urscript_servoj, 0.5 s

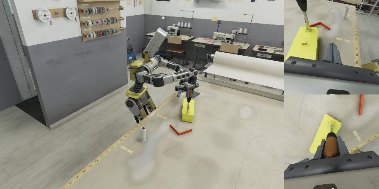R joints 106 42 -94 85 -79 97 -96, 496 -220 241, 0 0 -100, -64 -77 0, 33. L joints 63 37 -82 109 -71 28 -53, 381 -71 144, -1 -93 -37, -99 6 -12, 2. Torso joints 355. Base. Camera 639 -1623 982, -33 81 -48, 93 38 1
servoj([1.8426, 0.7246, -1.6439, 1.4882, -1.3747, 1.6971, -1.6730]) # right
rq_move(179) # right
servoj([1.0941, 0.6531, -1.4376, 1.9091, -1.2415, 0.4833, -0.9262]) # left
rq_move(251) # left
set_torso([0.355])
set_base([0.000, 0.000, 0.0000])

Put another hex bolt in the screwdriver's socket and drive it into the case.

servoj([1.8340, 0.7285, -1.6483, 1.4952, -1.3834, 1.6830, -1.6714]) # right
rq_move(255) # right
servoj([0.9609, 0.4563, -1.4121, 1.7977, -1.2140, 0.3448, -0.9423]) # left
rq_move(255) # left
